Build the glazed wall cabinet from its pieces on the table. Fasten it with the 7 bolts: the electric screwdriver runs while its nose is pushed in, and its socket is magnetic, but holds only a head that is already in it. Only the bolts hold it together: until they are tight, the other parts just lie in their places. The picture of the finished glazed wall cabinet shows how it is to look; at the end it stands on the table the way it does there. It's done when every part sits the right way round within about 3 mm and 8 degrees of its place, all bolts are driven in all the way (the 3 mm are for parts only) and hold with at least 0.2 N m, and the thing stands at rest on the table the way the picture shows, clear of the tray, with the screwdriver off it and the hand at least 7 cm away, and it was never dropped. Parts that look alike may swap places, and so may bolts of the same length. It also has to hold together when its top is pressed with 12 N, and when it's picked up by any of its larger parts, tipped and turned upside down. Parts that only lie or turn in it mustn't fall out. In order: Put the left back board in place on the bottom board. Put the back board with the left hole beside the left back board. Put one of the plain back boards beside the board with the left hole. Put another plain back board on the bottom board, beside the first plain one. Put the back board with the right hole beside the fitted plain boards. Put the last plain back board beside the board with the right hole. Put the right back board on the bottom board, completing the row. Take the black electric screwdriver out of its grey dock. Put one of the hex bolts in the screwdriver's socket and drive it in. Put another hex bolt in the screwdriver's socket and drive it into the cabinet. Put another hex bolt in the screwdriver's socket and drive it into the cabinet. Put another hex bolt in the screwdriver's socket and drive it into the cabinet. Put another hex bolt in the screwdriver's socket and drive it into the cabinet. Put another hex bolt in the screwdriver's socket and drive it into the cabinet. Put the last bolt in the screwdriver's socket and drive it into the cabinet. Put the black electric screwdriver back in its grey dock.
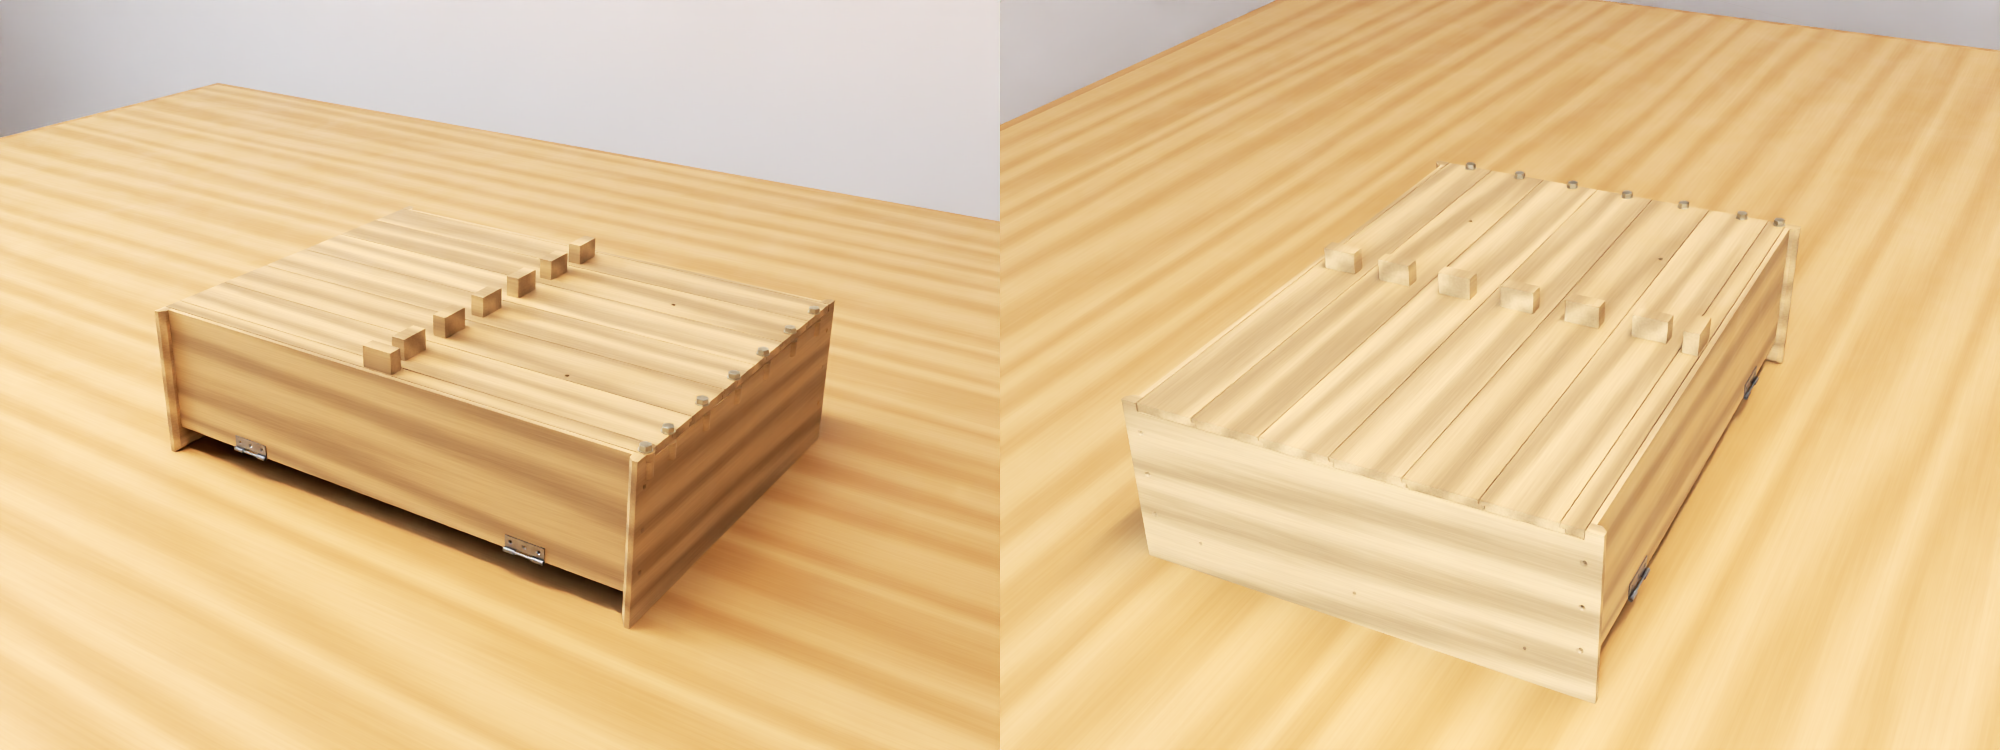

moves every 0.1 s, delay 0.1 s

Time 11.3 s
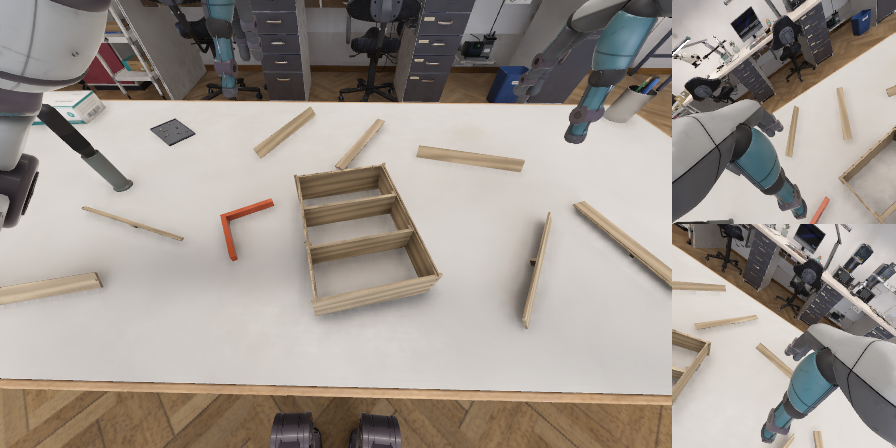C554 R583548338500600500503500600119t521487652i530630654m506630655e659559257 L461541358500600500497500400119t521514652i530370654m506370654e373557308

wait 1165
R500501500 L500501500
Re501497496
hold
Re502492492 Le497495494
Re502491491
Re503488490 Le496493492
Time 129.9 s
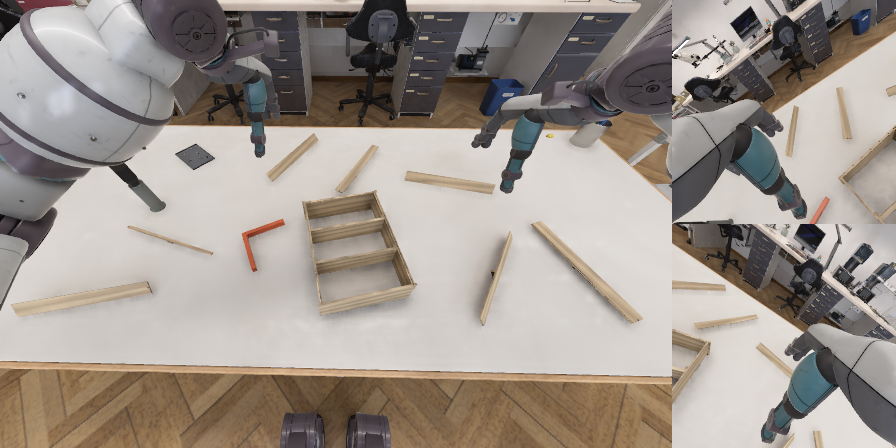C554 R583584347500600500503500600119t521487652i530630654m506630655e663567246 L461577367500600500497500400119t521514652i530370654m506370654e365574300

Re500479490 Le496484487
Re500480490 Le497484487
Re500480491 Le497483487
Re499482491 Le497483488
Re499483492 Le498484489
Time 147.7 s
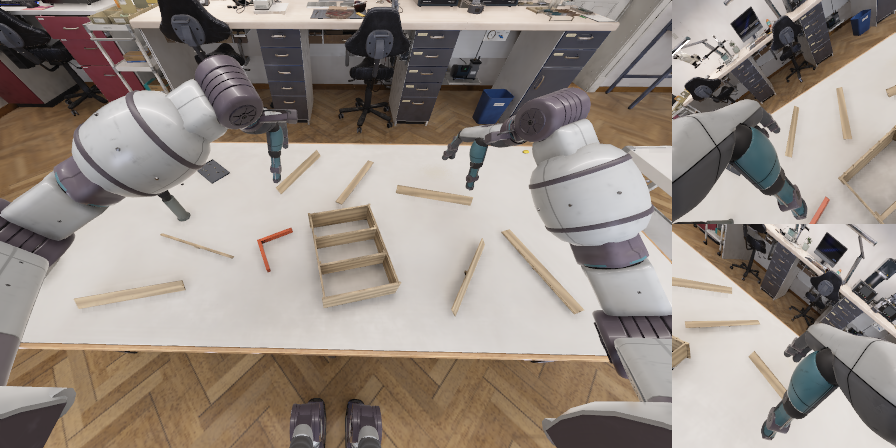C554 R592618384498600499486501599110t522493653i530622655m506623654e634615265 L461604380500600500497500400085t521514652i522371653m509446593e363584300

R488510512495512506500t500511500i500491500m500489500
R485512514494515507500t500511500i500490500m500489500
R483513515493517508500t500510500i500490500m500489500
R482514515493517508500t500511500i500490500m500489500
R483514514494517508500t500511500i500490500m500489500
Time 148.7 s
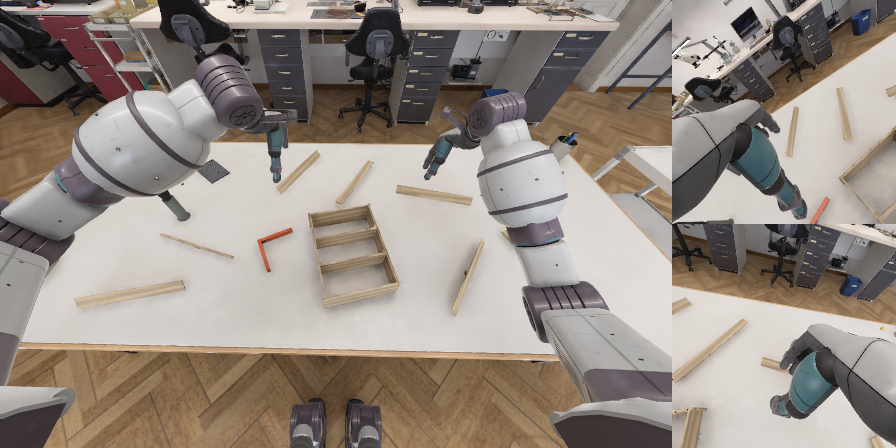C554 R576631397465593486537527589044t522525653i530589655m506588655e612625282 L461605380500600500497500400085t521514652i522371653m509446593e363584300

R484513514494517508500t500509500i500489500m500489500
R485514514494517508500t500510500i500494500m500495500
R484514513493517508500t500506500
R483515513493517508500t500505498i500494498m500497499
R482515514494517507500t501512496i500488497m500493498
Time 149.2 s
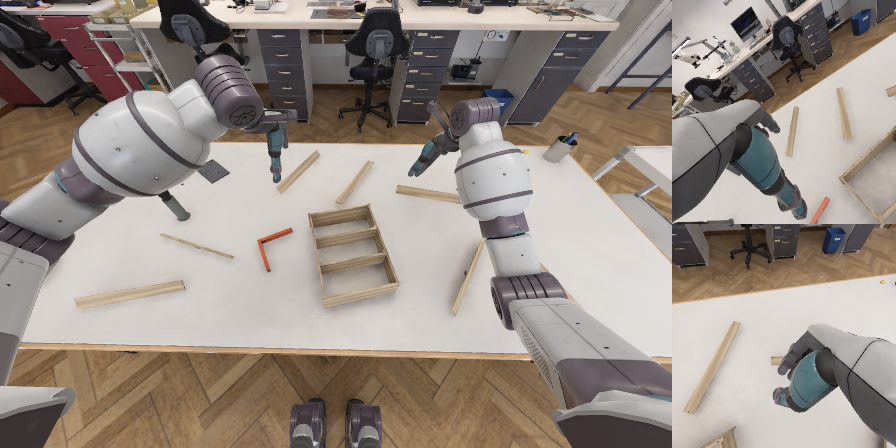C554 R567637404448584489556544571022t522537653i530578655m506579654e599628288 L461605380500600500497500400085t521514652i522371653m509446593e363584300

R482516514494518506500t502520494i500484495m500490497
R481515515494518505500t501518495i500488496
R480515515494519504500t501510497i500494498
R479515515494519502500t498488504i500511503m500506502
R478515515494519500500m500507503
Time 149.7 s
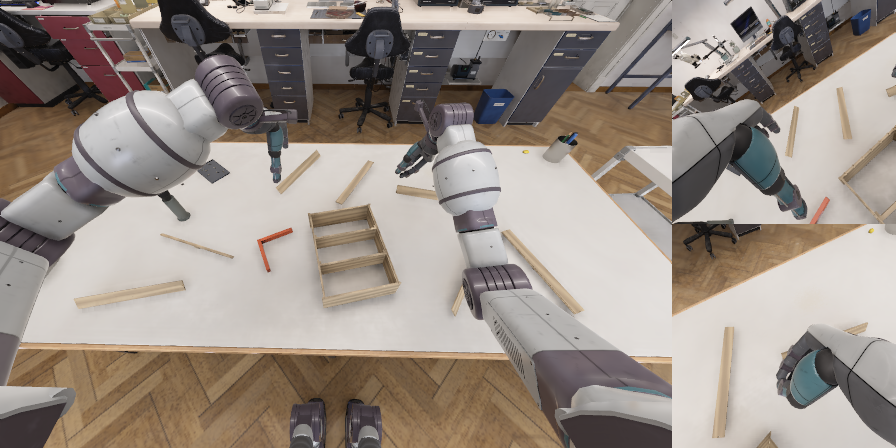C554 R557645412438578498570556545000t523550649i530568652m506571652e585630294 L461605380500600500497500400085t521514652i522371653m509446593e363584300

R478515515494519498500t499489504
R478516514494520498500i500503501e475495514
R478515515494520498500e485490515
R478515516495519498500e494485518
R479515516494519498500e496481519
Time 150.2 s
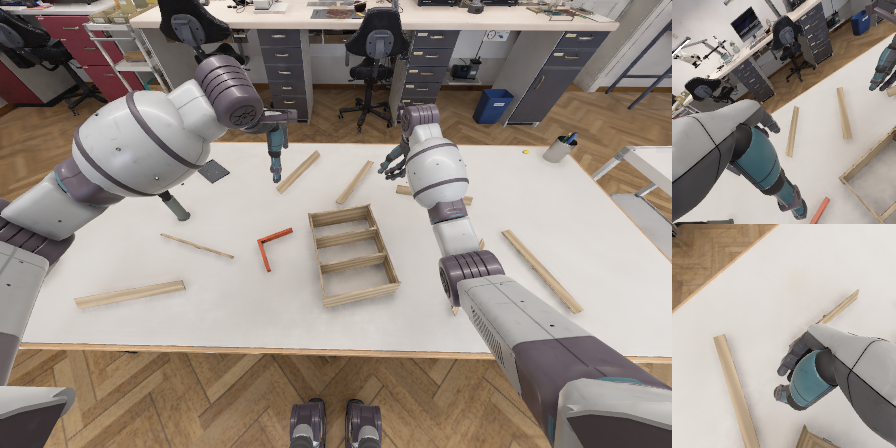C554 R546652421441580511581558513018t521539653i530577654m506576655e576626302 L461605380500600500497500400085t521514652i522371653m509446593e363584300

R479515516494520499500e495479520
R478513516494520499500e492477522
R478515514494519499500e489477522
R477515514494519499500e484476523
R478514516495519499500e479474523
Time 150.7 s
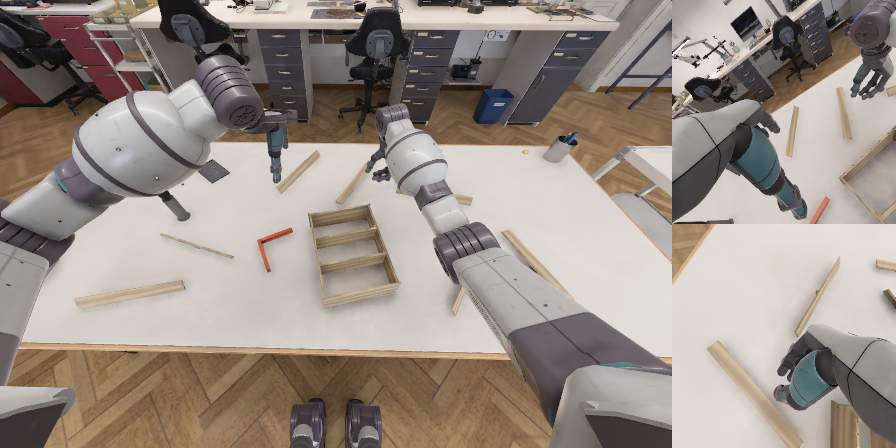C554 R536660429448583521580556479018t521539653i530577654m506576655e571614313 L461605380500600500497500400085t521514652i522371653m509446593e363584300

R479515515495518499500
R483516513495515499500
R486517509496511499500
R492516506498507499500
R496514502499504499500
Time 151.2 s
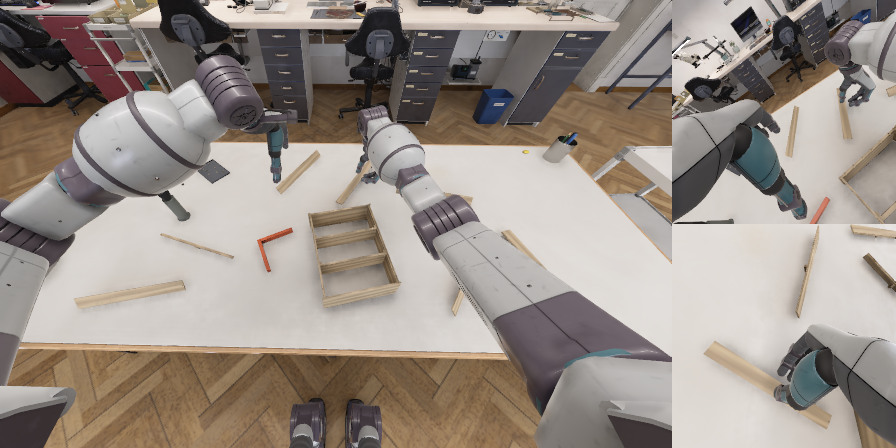C554 R528669435454585526573553457018t521539653i530577654m506576655e557605321 L461605380500600500497500400085t521514652i522371653m509446593e363584300

R499510501
R499506500
hold
R500501500
hold
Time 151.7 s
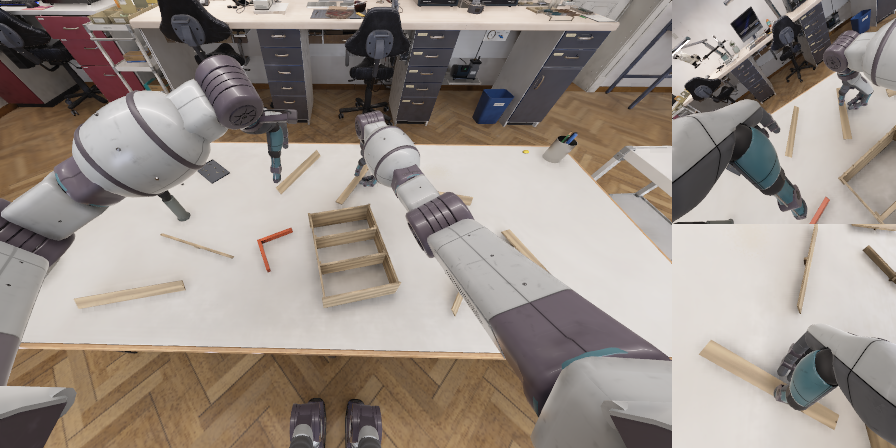C554 R528672435455585527573552456018t521539653i530577654m506576655e556605321 L461605380500600500497500400085t521514652i522371653m509446593e363584300

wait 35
R500501500
R500506500
R500511500501501500500
R500510500
R500506500
